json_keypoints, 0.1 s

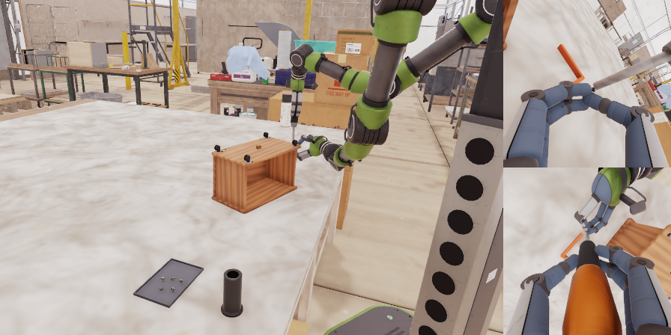R 662 26 251, -11 11 -99, -82 55 16, 18, tips 0 -18 144, 12 19 146, -12 16 146. L 643 34 101, 87 39 -29, 47 -57 67, 0, tips 0 3 129, 12 -3 131, -12 -4 131. Base. Camera -490 1005 565, 78 -52 -35, -54 -84 4
{"right": {"points": [675.9, 12.8, 369.6, 677.9, 15.2, 248.1, 646.3, 36.3, 254.0], "thumb": [0.0, -17.9, 144.4], "index": [11.5, 18.9, 146.1], "middle": [-11.5, 16.3, 146.3]}, "left": {"points": [538.3, -12.9, 135.7, 648.0, 28.1, 107.7, 638.5, 39.5, 94.3], "thumb": [0.0, 2.8, 128.6], "index": [11.5, -3.4, 130.8], "middle": [-11.5, -3.6, 130.7]}, "base": [0.0, 0.0, 0.000]}

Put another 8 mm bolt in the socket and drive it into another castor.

{"right": {"points": [677.7, 13.1, 369.6, 673.6, 20.2, 249.3, 653.0, 31.9, 253.1], "thumb": [0.0, 3.0, 134.6], "index": [11.5, 2.7, 140.1], "middle": [-11.5, 0.5, 139.6]}, "left": {"points": [538.2, -12.9, 135.9, 647.9, 28.0, 108.0, 638.3, 39.5, 94.4], "thumb": [0.0, 4.8, 129.6], "index": [11.5, -4.4, 130.8], "middle": [-11.5, -4.7, 130.8]}, "base": [0.0, -0.1, 0.000]}
